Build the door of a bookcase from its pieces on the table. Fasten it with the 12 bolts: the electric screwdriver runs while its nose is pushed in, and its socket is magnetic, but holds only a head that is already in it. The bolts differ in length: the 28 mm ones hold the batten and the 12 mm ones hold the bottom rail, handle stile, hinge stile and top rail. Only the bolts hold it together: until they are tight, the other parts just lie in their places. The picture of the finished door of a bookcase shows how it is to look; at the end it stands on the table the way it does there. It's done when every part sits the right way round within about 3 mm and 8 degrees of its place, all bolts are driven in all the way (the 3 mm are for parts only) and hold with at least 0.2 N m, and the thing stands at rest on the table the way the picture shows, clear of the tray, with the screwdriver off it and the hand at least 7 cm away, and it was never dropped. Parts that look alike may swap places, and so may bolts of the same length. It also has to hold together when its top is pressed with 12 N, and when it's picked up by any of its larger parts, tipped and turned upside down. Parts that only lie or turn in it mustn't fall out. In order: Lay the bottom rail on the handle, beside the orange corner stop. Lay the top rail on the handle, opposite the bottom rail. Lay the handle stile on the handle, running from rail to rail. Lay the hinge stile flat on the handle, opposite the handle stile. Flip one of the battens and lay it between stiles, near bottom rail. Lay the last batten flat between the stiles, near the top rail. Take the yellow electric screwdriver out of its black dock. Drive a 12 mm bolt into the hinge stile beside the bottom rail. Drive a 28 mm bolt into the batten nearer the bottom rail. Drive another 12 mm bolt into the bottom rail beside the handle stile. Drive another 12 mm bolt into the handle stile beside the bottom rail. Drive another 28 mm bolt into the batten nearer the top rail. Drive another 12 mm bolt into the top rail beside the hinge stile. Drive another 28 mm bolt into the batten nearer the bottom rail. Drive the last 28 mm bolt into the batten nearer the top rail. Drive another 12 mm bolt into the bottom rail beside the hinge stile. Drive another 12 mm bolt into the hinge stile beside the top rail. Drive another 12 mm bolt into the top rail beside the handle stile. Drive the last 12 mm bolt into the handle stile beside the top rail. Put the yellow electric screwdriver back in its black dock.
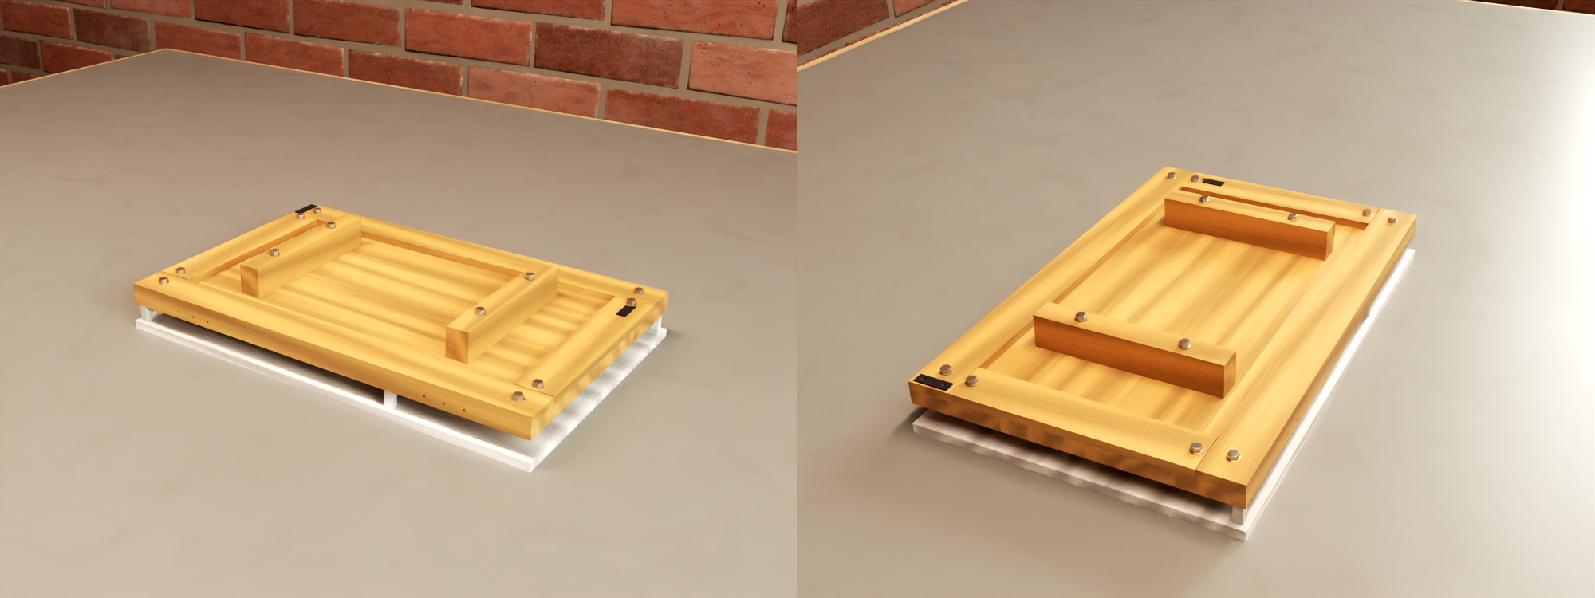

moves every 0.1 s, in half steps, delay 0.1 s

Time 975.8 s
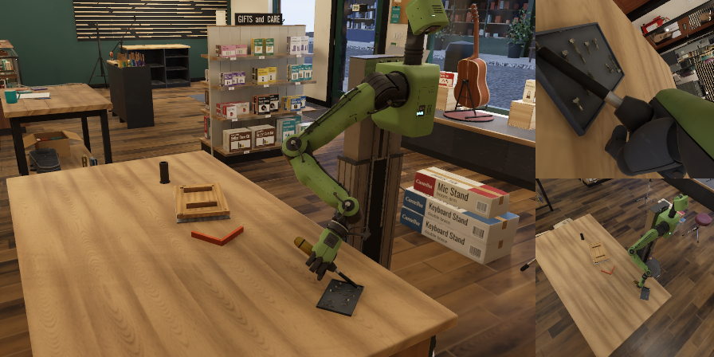C521 R539684546454588511465494406000t535564603i520537569m505536568r491533562e530611619

R501492497m501508490
R498490501498498501500
R496484502496498502500
R494480500497498503500
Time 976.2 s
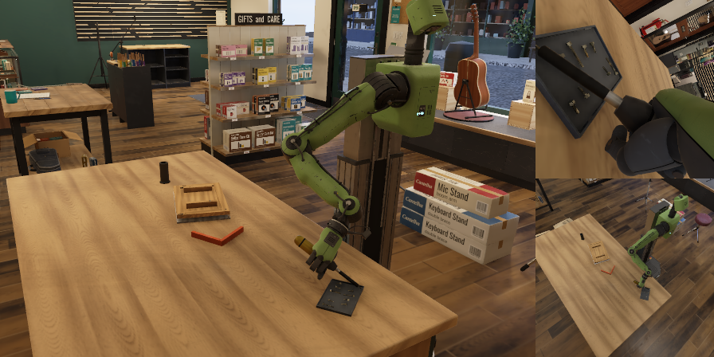C521 R539683546453588510467492406000t535564603i520537569m506536568r491533562e530610619

R496476500495498504500
R498476501494496502500
R500484500
hold
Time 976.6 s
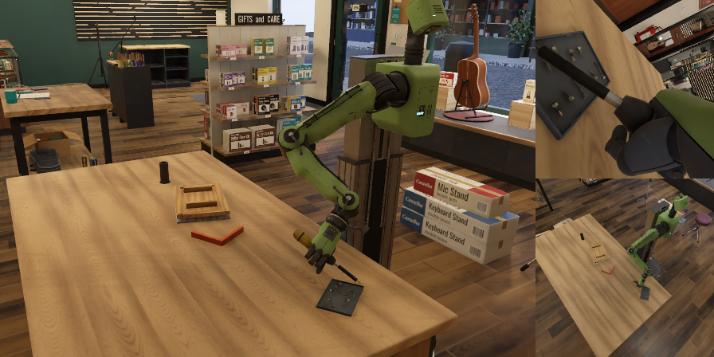C521 R538678546451587506469489406000t535564603i520537569m506536568r491533562e526603617

Rm500508490
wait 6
Rm499508490
hold
hold
hold
hold
hold
Rm500508490
hold
hold
hold
hold
Rm501508490
hold
hold
